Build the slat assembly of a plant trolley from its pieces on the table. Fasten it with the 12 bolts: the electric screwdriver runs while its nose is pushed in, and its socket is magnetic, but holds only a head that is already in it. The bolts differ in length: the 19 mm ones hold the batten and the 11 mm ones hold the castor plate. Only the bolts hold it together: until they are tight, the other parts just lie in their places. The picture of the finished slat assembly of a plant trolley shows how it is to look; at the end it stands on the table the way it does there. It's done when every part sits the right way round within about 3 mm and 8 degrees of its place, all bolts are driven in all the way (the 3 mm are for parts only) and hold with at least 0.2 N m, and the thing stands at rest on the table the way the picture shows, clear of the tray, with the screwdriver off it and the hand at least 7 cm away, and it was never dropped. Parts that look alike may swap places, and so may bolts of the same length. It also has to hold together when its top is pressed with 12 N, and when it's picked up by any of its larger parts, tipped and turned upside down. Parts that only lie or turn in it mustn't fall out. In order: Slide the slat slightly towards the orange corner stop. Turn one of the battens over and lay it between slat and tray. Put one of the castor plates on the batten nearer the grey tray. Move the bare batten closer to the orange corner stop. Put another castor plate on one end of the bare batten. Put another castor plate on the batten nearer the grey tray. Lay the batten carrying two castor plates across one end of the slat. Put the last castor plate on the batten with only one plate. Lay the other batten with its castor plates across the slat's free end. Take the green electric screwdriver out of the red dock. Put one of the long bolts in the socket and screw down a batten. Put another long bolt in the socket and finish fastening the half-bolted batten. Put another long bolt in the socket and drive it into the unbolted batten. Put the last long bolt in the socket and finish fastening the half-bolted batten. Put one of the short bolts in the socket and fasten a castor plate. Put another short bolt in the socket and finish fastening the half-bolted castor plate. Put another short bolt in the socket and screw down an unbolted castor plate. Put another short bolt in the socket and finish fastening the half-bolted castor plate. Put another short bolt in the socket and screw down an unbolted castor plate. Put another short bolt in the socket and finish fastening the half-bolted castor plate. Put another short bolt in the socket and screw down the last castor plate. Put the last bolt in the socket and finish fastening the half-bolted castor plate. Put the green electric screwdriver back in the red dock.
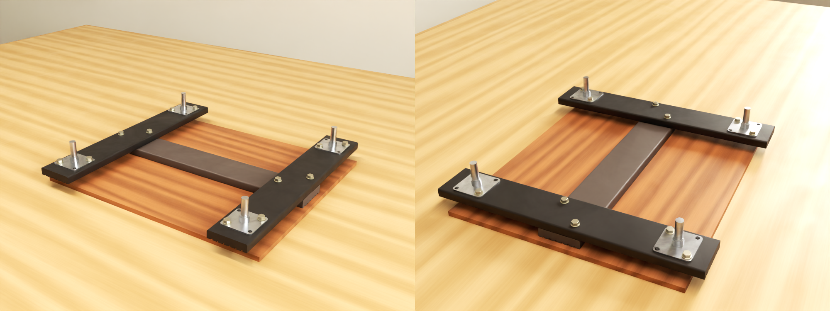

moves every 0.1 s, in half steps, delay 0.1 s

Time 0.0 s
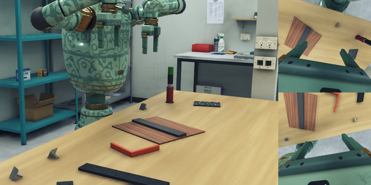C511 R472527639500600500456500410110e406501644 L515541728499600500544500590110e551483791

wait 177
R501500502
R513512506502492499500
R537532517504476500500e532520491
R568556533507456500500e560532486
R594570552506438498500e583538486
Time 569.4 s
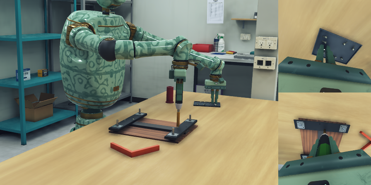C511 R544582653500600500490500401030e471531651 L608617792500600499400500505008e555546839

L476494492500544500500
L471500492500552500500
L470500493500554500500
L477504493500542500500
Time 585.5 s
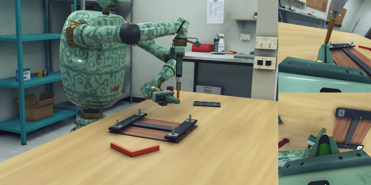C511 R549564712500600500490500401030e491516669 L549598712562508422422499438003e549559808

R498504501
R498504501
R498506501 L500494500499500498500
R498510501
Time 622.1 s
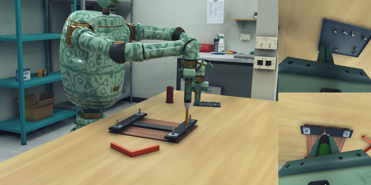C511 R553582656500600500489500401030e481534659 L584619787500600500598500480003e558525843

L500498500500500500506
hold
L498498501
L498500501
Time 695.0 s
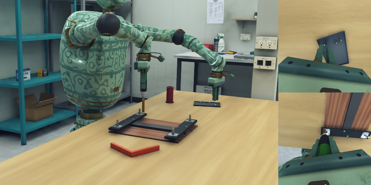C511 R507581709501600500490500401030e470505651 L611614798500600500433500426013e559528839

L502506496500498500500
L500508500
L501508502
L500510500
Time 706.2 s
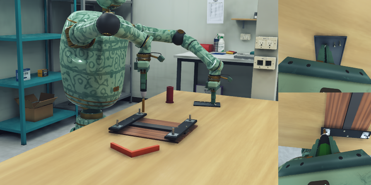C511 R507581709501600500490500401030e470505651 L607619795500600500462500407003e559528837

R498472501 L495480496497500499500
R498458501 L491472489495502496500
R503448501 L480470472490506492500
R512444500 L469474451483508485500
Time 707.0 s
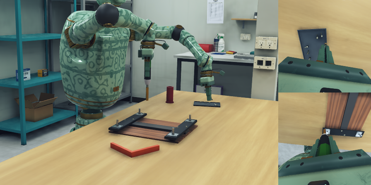C511 R514566709500600500490500401030e469496654 L598611781515597483454492412003e558522845

R592474508 L437486407468514468500
R599474507 L437484407468514468500
R597476508 L439482406469514465500
R591478509 L441482410470514464500
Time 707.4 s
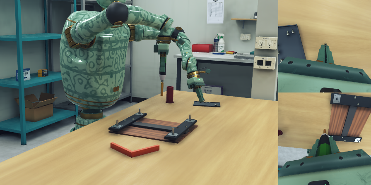C511 R532560710499600500490500401030e480495662 L585609762533586460442484420003e557526846

R578486508 L439482411469512463500
R560496505 L437484412469510463500
R539506502500502500500 L437484415471508461500
R521514499 L438480413473508460500
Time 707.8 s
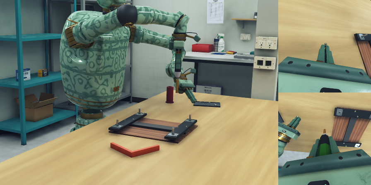C511 R549558712499600500490500401030e489496672 L572605744547565440431484429003e556541842

R509516499 L436478410472508459500e482580433
R500512500 L437480412472506459500
R498506501 L441482417474504462500
L446482425478502464500
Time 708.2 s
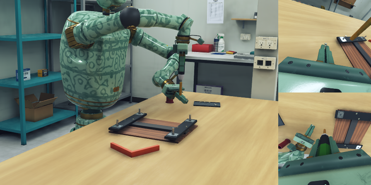C511 R552561712499600500489500401030e491499674 L559602725557538427424491436003e552557829

R498498501 L455486443482502471500
L467490462487502480500
L481494481494500487500
L491496494
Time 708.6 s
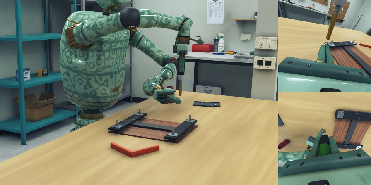C511 R552561712499600500489500401030e491499674 L550598713561515423422498438003e546567817

L497498499499500498500
L500500500
hold
hold
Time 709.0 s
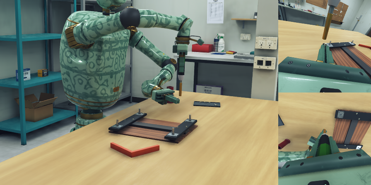C511 R552561712499600500489500401030e491499674 L549598712562513422422499438003e545568816

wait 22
R497498499
R487502501
R478508502501498497500
R481508503
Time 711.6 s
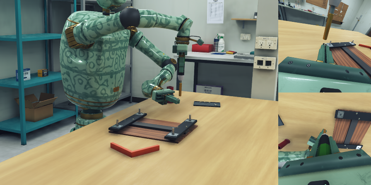C511 R551562712499600500489500401030e491499673 L549598712562513422422499438003e545568816

R491508501 L498498501
R498506501
R500504500
R500502500
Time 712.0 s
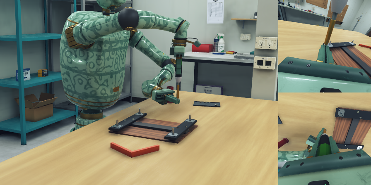C511 R549564712500600500490500401030e489500671 L549598712562513422422499438003e545568816

R497504499
R497508499
R497512499
R498512501
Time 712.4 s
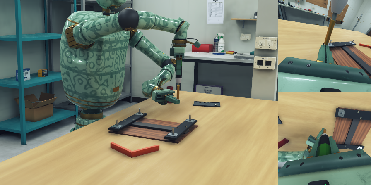C511 R549565712501600500489500401030e489501671 L549599712562514423422499438003e545568816

R498512501
R498512501
hold
hold
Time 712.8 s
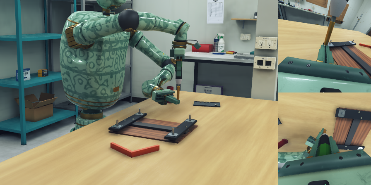C511 R549566712500600500490500401030e490502671 L549599712562514423422499438003e545568816

hold
R497506502
hold
hold
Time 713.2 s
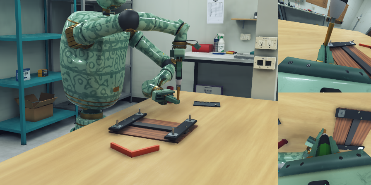C511 R549567712501600500490500401030e490502671 L549599712562514422422499438003e545568816

hold
R498500501
R498496501
R497494502
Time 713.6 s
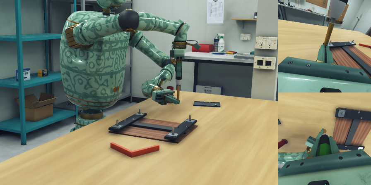C511 R549566712501600500490500401030e490502671 L549599712562514422422499438004e545568816

R497494502
R497496502
hold
hold
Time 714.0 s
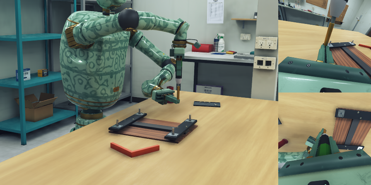C511 R549565712501600500490500401030e490501671 L549598712562513422422499438003e545568816

hold
hold
hold
hold
hold
hold
L500498500
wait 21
L500500500500500500514
L500500500500500500513
hold
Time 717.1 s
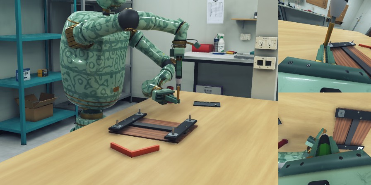C511 R549566712500600500490500401030e490501671 L549598712562513422422499438017e545568816

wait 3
R498494501
hold
R498488501 L498498501
R498480501 L497498502
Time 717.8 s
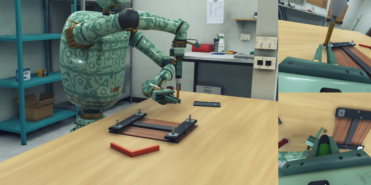C511 R549565712500600500490500401030e490501671 L549598712562513422422499438016e545568816

R495474496 L493498507500500500496e503496501
R486472490 L491498515
R472474478 L495498529507498503500
R453482463 L503502546514498510500
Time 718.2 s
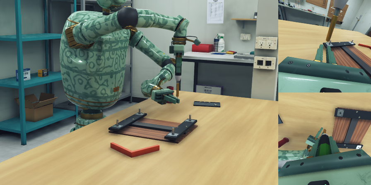C511 R548561711500600500490500401030e488498670 L548598713562513422422499438012e545568817

R436490451 L515506561522498517500
R422498443 L529510576531496523500
R417502436 L541512588537494529500e532436570
R417500436 L547512593540494529500
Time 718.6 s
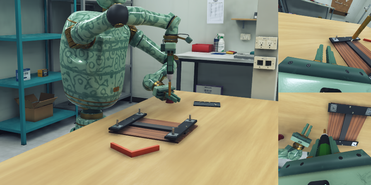C511 R536559702501600500490500401030e477496659 L551599726561531427423500436012e549563828

R418500433 L549512597541494531500
R417500436 L550514598542494533500
R416502435 L549514601544494532500
R416502435 L547512601544496532500e509412549
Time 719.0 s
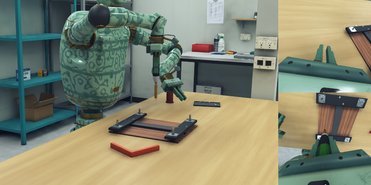C511 R519560689501600500490500401030e459498647 L561602745553562443425502433012e554547842

R418502433 L544510600542496533500
R417502432 L543508603543494534500
R415502433 L543510605543494534500
R416504435 L544510604544494532500
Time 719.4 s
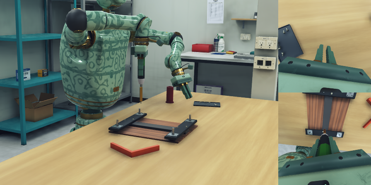C511 R502560675501600500490501401030e438503640 L570605766538586466426506432012e555531852

R417504436 L546508603544494532500
R419502435 L546506603543494534500
R425504441 L540506598539494532500
R436510448 L535508589537496529500
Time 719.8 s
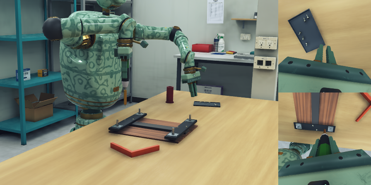C511 R485561661501600501489501401030e416512639 L580606787517598495427509432012e554524855

R455520462 L530514571530498521500
R471532476 L525522551521498515500
R484542486 L514524529513498509500
R492546495 L507520515
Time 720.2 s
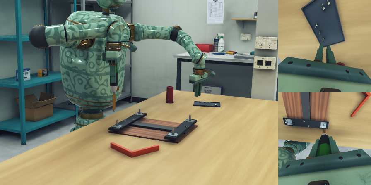C511 R475566653500600500490500401030e404519641 L586609802501599515427511432012e556524852

R497544499 L502512506
R498540501
R500530500 L500500500
R500518500
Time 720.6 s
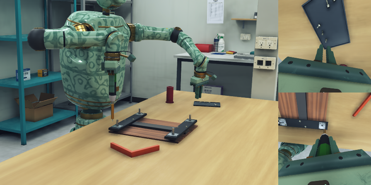C511 R474575652500600500490500401030e402521642 L587612803499598518427511432012e556525850

R498510501
hold
hold
hold
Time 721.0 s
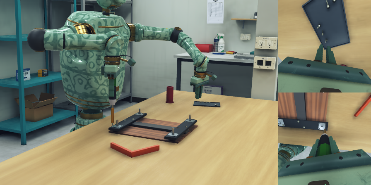C511 R474579652500600500490500401030e402521642 L587612803499598518427512432012e556525850

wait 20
R502500503
R506502506
R505502504
R501502502
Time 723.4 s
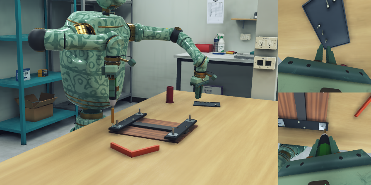C511 R475579653500600500490500401030e403521641 L587612803499598518427512432012e556525850

R498502501
R498502501
R498502501
R500502500
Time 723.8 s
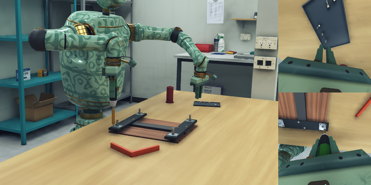C511 R475580653500600500490500401030e403521641 L587612803499598518427512432012e556525850

R500502500
R500502500
R499504503
R499504503
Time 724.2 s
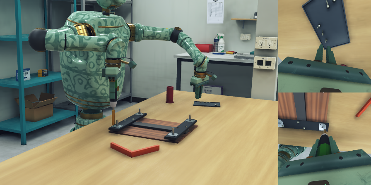C511 R475581653500600500490500401030e404521641 L587612803499598518427512432012e556525850

R498502501
R500498500
hold
hold
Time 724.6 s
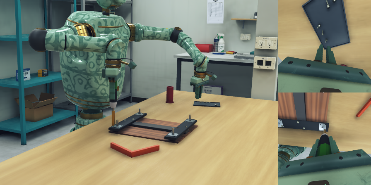C511 R475582653500600500490500401030e404521641 L587612803499598518427512432012e556525850

hold
hold
hold
hold
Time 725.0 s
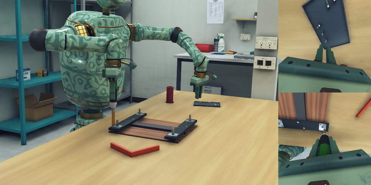C511 R475582653500600500490500401030e404521641 L587612803499598518427512432012e556525850

hold
hold
R498500501
R498502501
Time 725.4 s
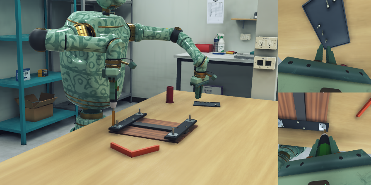C511 R475582653500600500490500401030e404521641 L587612803499598518427512432012e556525850

R499506503
hold
R500506500
hold
